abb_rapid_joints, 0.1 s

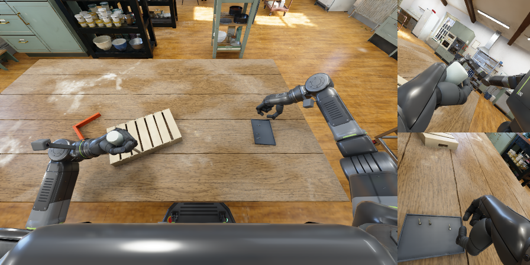R joints 47 47 -30 75 89 -83 -48, 510 -318 820, -15 9 -99, 50 87 0, 4, tips 17 33 106, 18 61 108, 6 43 74, -10 40 66, -21 39 60. L joints -11 35 16 118 132 -79 -1, 260 187 963, -49 -86 -10, -82 50 -28, 0, tips 35 -63 103, 20 -37 69, 5 -35 69, -9 -31 65, -22 -30 63. Torso joints 249. Base. Head 0 53. Camera 103 0 1323, 53 0 -85, 0 -100 0
T_ROB_R: MoveAbsJ [46.9,47.4,-29.9,75.0,89.3,-83.1,-48.1], vmax, fine, tool0;
T_ROB_R: g_MoveTo 4.3;
T_ROB_R: Set_thumb [17.5,33.0,106.0];
T_ROB_R: Set_index [18.3,61.1,108.1];
T_ROB_R: Set_middle [6.5,43.4,74.1];
T_ROB_R: Set_ring [-10.2,40.2,65.8];
T_ROB_R: Set_little [-21.5,38.8,59.8];
T_ROB_L: MoveAbsJ [-10.9,35.0,16.5,118.4,131.7,-79.1,-0.6], vmax, fine, tool0;
T_ROB_L: g_MoveTo 0.0;
T_ROB_L: Set_thumb [34.9,-63.4,102.7];
T_ROB_L: Set_index [19.9,-36.6,68.8];
T_ROB_L: Set_middle [5.4,-35.0,68.9];
T_ROB_L: Set_ring [-9.3,-31.1,64.7];
T_ROB_L: Set_little [-21.6,-29.7,63.1];
Set_torso [249.0];
Set_base [0.0,0.0,0.0];
Set_head [0.1,53.3];

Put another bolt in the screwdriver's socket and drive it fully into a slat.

T_ROB_R: g_MoveTo 4.5;
T_ROB_R: Set_thumb [17.5,32.8,106.1];
T_ROB_R: Set_index [18.3,61.2,108.0];
T_ROB_R: Set_middle [6.4,43.4,74.2];
T_ROB_R: Set_ring [-10.2,40.3,65.4];
T_ROB_R: Set_little [-21.5,38.7,60.0];
T_ROB_L: MoveAbsJ [-14.4,32.5,18.5,121.9,128.5,-81.3,-8.4], vmax, fine, tool0;
T_ROB_L: Set_thumb [34.0,-65.3,101.7];
T_ROB_L: Set_index [20.8,-45.6,55.4];
T_ROB_L: Set_middle [4.5,-46.9,59.8];
T_ROB_L: Set_ring [-10.9,-43.1,54.6];
T_ROB_L: Set_little [-22.0,-40.6,46.9];
